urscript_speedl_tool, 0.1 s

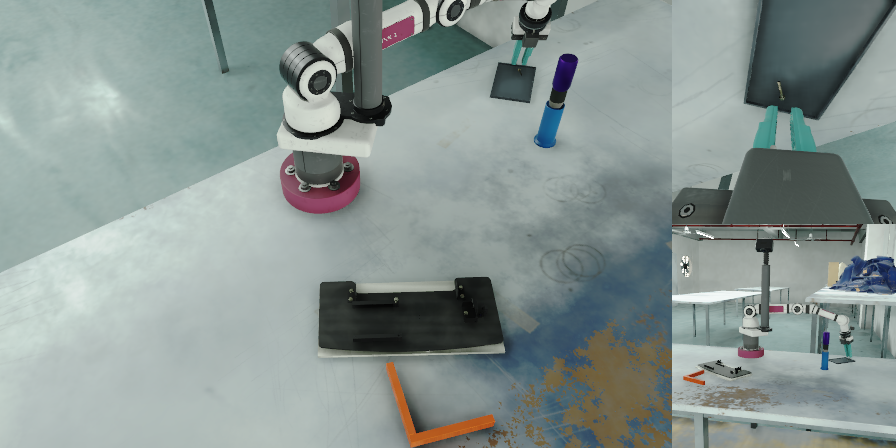R 417 823 1233, 4 94 35, -99 0 12, 13. Camera 857, -5 76 65, 100 6 0

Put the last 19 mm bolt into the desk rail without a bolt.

speedl(in_tool([0.015, -0.007, 0.016, 0.00, 0.00, 0.00]), a=5)
rq_move(212)
